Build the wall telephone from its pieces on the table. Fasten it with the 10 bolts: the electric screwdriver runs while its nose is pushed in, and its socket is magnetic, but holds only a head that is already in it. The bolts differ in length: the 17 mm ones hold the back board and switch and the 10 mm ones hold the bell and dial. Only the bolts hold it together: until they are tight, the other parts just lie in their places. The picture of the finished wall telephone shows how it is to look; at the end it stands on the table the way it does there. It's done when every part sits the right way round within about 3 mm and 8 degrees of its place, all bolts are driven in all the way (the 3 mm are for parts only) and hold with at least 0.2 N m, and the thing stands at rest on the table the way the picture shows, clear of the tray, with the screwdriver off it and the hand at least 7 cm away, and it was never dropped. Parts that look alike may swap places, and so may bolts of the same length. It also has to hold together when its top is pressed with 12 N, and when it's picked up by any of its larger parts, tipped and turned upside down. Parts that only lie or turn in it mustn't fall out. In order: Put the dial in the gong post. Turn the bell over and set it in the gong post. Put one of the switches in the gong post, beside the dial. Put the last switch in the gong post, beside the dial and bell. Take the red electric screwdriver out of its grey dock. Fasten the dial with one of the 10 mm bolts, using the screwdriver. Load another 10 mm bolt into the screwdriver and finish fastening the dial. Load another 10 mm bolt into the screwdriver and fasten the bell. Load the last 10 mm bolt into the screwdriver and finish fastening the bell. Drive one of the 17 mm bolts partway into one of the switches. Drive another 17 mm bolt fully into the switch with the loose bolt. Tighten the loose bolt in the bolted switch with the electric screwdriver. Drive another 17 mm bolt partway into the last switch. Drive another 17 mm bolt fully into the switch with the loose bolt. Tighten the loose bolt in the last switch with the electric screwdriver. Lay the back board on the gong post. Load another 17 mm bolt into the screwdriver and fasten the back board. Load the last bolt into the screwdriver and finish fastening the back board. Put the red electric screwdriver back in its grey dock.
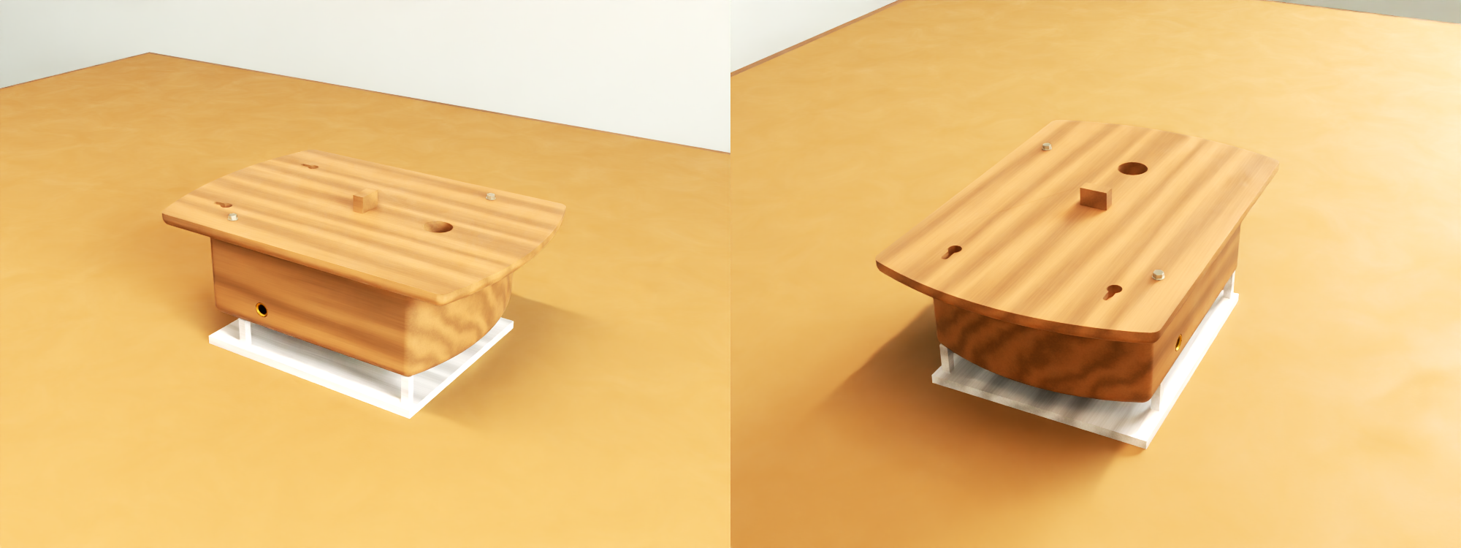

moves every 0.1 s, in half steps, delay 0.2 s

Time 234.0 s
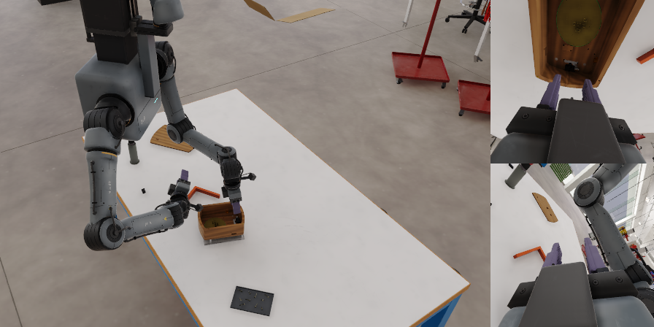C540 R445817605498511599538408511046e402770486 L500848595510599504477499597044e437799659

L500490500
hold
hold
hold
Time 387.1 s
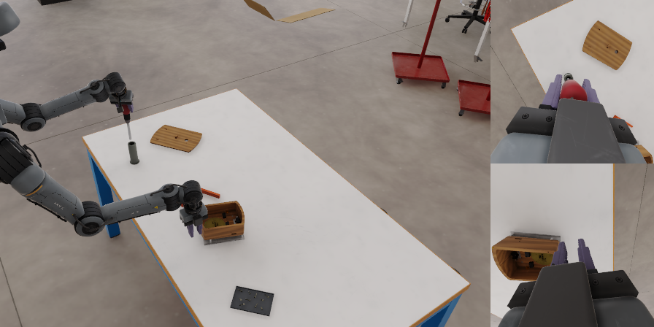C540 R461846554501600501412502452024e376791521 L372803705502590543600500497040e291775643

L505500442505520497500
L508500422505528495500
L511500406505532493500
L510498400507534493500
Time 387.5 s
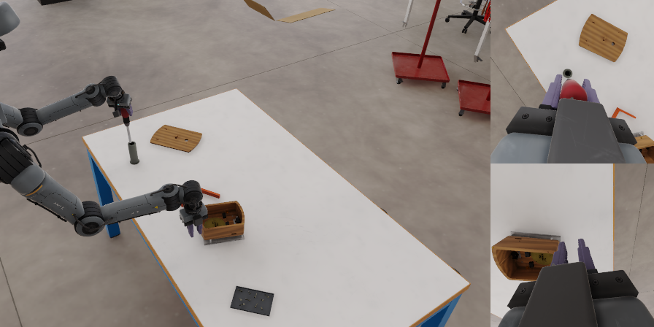C540 R461846554501600501412502452024e377791521 L373803694510589545599498483040e285782638

L510494402507534495500
L508496404507534495500
L508500400505534493500
L506500399505536493500
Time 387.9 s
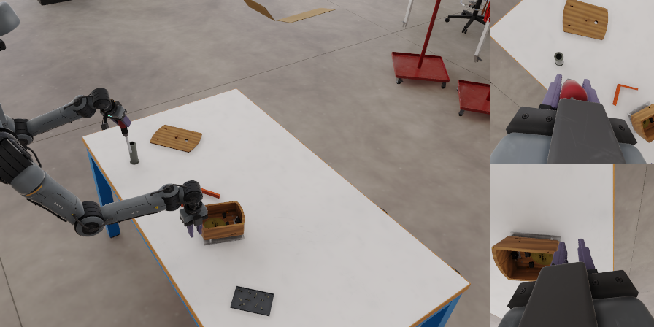C540 R461846554501600501412502452024e377791521 L375803672526586545591494458040e276789631

L504496401505534495500
L500496400504532499500e482520466
L498496400502532502500
L492496399499532506500
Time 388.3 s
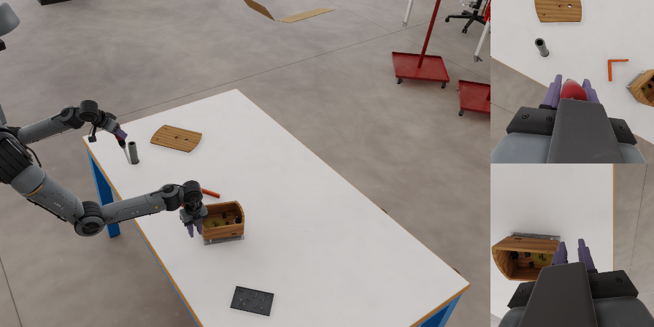C540 R461846554501600501412502452024e377791521 L376803649541582539576493436040e270794624

L488498398499532508500
L486498398498530510500
L486498400498530510500
L488498402498530510500
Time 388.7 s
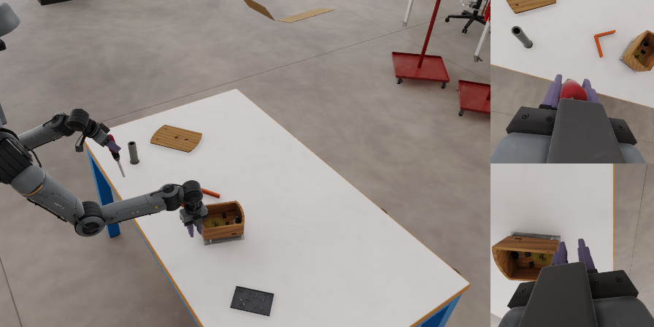C540 R461846554501600501412502452024e377791521 L374802626545584529558496419040e269798613

L488498400498530510500
L487498406496528509500
L488498412496526509500
L491496429499522508500
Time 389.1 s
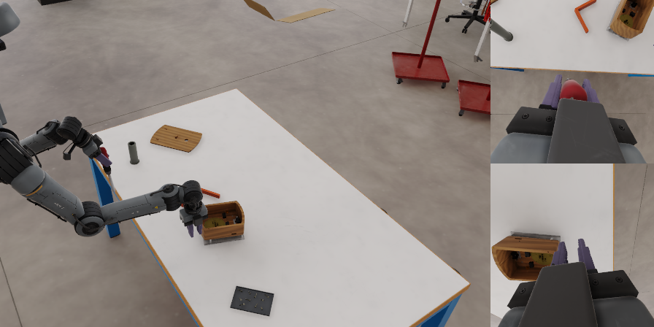C540 R461846554501600501412502452024e377791521 L371802604544588517538498408040e270800601

L493494450499516506500
L497496471499510504500
L499498486
hold
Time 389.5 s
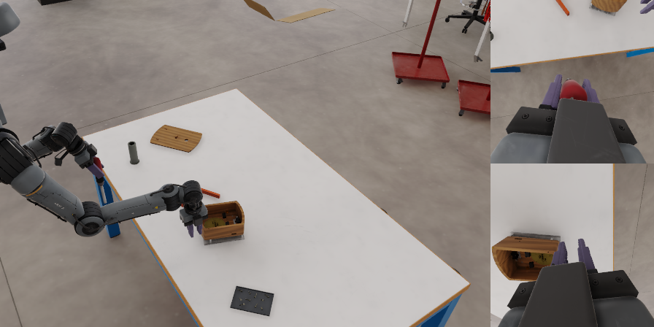C540 R461846554501600501412502452024e377791521 L369801590541591509524499403040e271800594

hold
hold
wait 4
B502500499
B507501494
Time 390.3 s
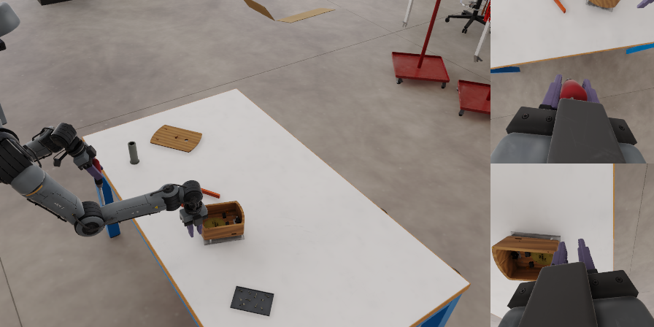C540 R461846554501600501412502452024e376791521 L369801589541591509524499403040e271800594

B515503488
B524504481
B532504475
B538505470
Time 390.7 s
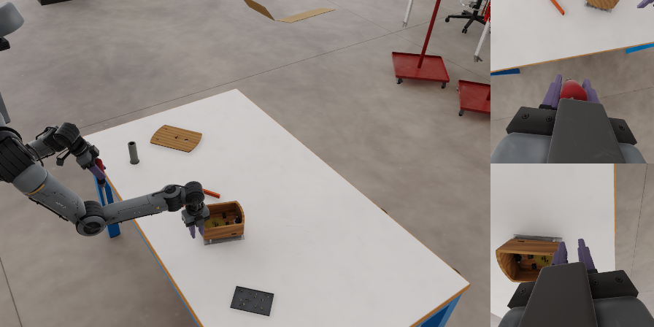C540 R465846553501600501410502455024e379791523 L374801591541591508520499402040e277800600

B545506465
B551507460
B556507455
B560508452
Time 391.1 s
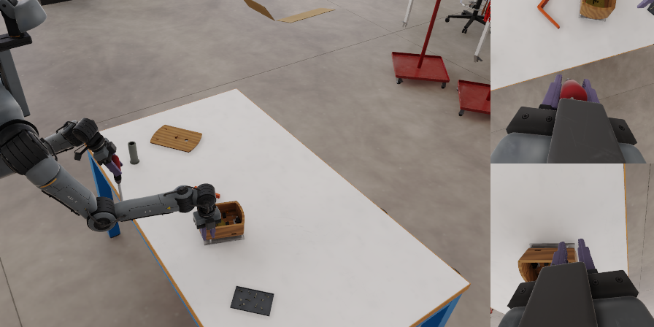C540 R478846549501600501406502465024e389791528 L391801597542591503510499400040e295800616

B563508450
B566508448
B568508446
B568508445
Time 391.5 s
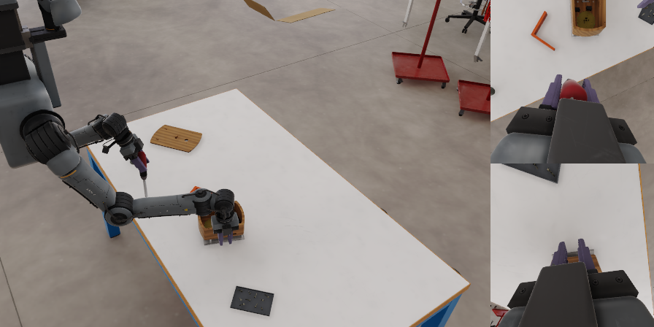C540 R495846541502600501402502480024e404791534 L417801602542591497494499400040e325800636

B568507446
B567507447
B564508449
B561508451
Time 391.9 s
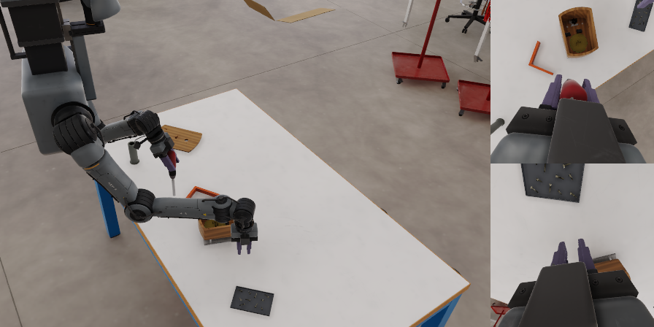C540 R513846529502600500400502497024e422791538 L446801603541591490477499403040e361800651

B558507454
B553507458
B547506463
B540505467
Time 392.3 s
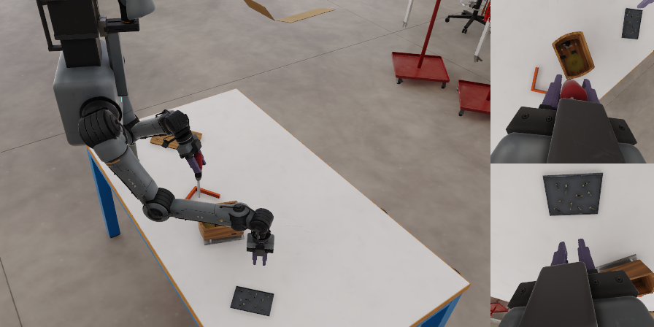C540 R526846517502600500401502512024e437791538 L470801599539591484464499407040e393800659

B534505473
B527504479
B519503485
B511502491
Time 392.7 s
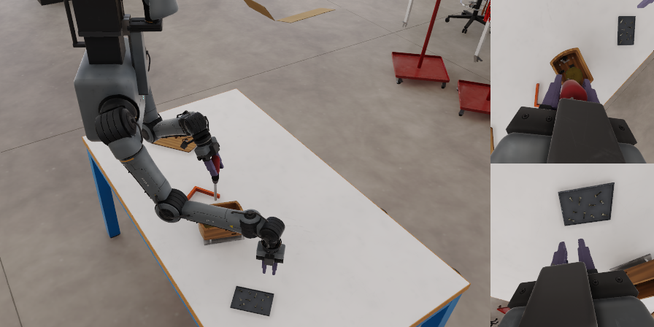C540 R533846509502600500402502520024e446791538 L484801595537591481456499410040e412800662

hold
hold
hold
hold
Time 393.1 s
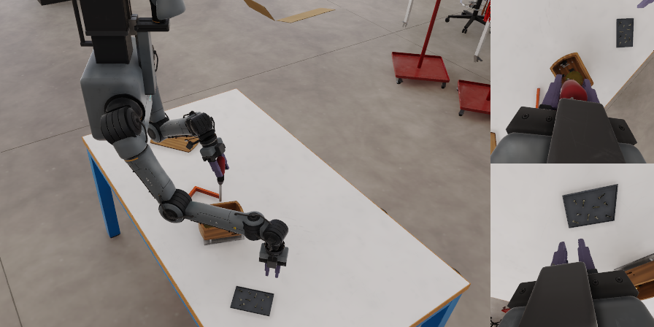C540 R533846507502600500402502522024e447791538 L486801595537591480454499411040e416800662

hold
hold
hold
hold
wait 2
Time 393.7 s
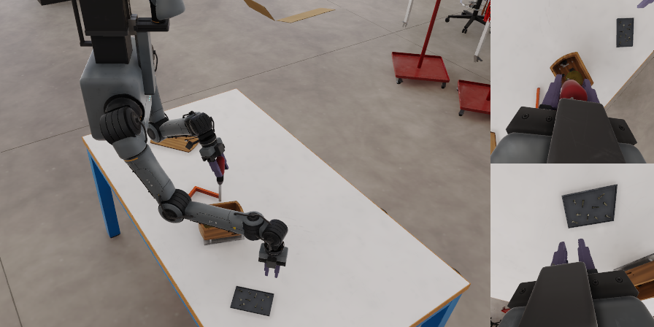C540 R533846507502600500402502522024e447791538 L486801595537591480454499411040e416800662

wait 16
R498502497500500500495
R490510492
R480520486498500501492
R470534476497500502500
R462546462494502501500
